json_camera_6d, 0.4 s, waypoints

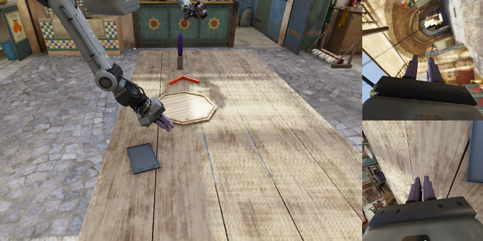R -47 21 911, 64 54 55, -72 67 18, 10. L 117 -609 1299, 4 35 -94, 59 74 31, 27. Base. Camera 595, 1 -84 -54
{"right": {"position": [-0.047, 0.021, 0.911], "rotation": [0.275, 0.513, -0.813, -0.720, 0.670, 0.179], "gripper": 0.010}, "left": {"position": [0.117, -0.609, 1.299], "rotation": [-0.804, 0.568, 0.175, 0.593, 0.745, 0.306], "gripper": 0.027}, "base": [0.000, 0.000, 0.000]}

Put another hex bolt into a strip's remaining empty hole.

{"right": {"position": [-0.077, 0.048, 0.874], "rotation": [0.535, 0.165, -0.829, -0.478, 0.868, -0.136], "gripper": 0.010}, "left": {"position": [0.117, -0.609, 1.298], "rotation": [-0.804, 0.568, 0.176, 0.593, 0.745, 0.306], "gripper": 0.027}, "base": [0.000, 0.000, 0.000]}
